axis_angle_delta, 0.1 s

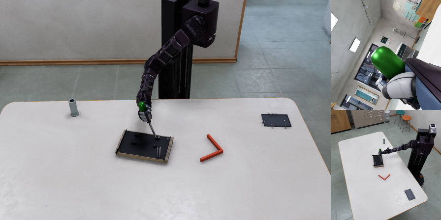R 128 -636 224, 92 -18 35, -18 -98 -4, 0, tips 30 53 86, 17 30 58, 5 29 58, -8 26 55, -18 25 53. Base. Camera 819 -1646 1328, -39 64 -66, 85 53 1

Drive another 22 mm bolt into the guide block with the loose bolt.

position: -0.1 -0.1 0.0; rotation: 0.12 0.99 -0.03 0.2; thumb: -0.1 0.2 -0.2; index: 0.1 0.9 -1.2; middle: 0.0 1.0 -0.9; ring: -0.2 1.0 -0.9; little: 0.0 0.8 -1.3
base: 0.0 0.0 0.0
